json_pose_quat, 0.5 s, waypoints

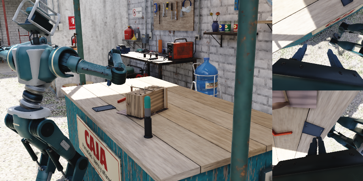R 373 -256 196, -5 28 -96, -99 -16 0, 6. L 392 324 273, 11 -32 -94, -94 -34 0, 69. Base. Camera -1024 -1475 599, 79 56 -24, 57 -82 -3
{"right": {"position": [0.373, -0.256, 0.196], "rotation": [0.093, -0.752, 0.643, 0.110], "gripper": 0.006}, "left": {"position": [0.392, 0.324, 0.273], "rotation": [0.099, 0.806, -0.566, 0.140], "gripper": 0.069}, "base": [0.000, 0.000, 0.000]}

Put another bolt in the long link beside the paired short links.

{"right": {"position": [0.370, -0.390, 0.204], "rotation": [-0.068, -0.832, 0.543, -0.095], "gripper": 0.000}, "left": {"position": [0.391, 0.324, 0.273]}}
